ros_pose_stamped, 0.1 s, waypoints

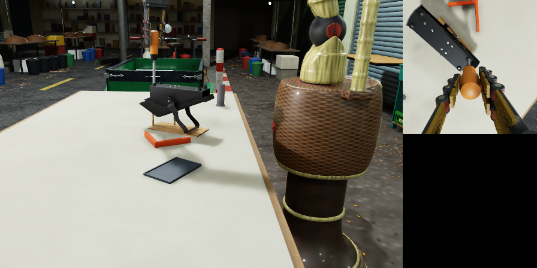R 673 16 345, 9 -4 -100, 91 41 6, 36. Base. Camera 456 1288 400, 3 -95 -31, -100 -3 1
pose: {position: {x: 0.6731, y: 0.0159, z: 0.3446}, orientation: {x: 0.544, y: 0.838, z: 0.006, w: 0.048}}
gripper: {position: 0.0365}
base: {forward: 0.0000, left: 0.0000, turn_left: 0.000}

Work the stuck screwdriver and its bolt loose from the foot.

pose: {position: {x: 0.6612, y: 0.0166, z: 0.3173}, orientation: {x: 0.544, y: 0.839, z: 0.002, w: 0.018}}
gripper: {position: 0.0204}
base: {forward: -0.0001, left: -0.0009, turn_left: 0.000}
